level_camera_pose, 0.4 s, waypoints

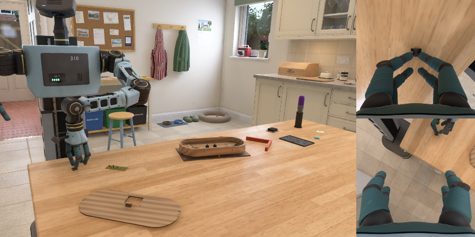R -598 228 857, 17 94 30, 87 0 -49, 112, tips 19 -66 131, 19 66 131, -19 66 131, -19 -66 131. L -378 439 1004, 3 100 3, -74 0 67, 9, tips 19 13 131, 19 -13 131, -19 -13 131, -19 13 131. Base. Camera 1228, 1 25 97, 100 -2 0
R350557464517594530587500451112t500500500i500500500m500500500r500500500 L406610501503600503426500567009t500500500i500500500m500500500r500500500 B500500500

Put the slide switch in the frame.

L405613501503600503426500567009i500500501
